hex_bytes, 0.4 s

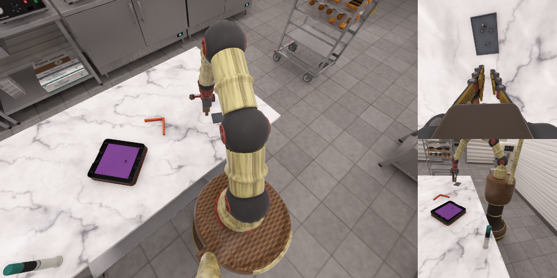R -13 905 692, -1 99 12, 10 12 -99, 15. Base. Camera 998, 0 88 48, 100 0 0

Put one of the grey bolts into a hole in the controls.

8D87DE83980B813B97E2E800800800
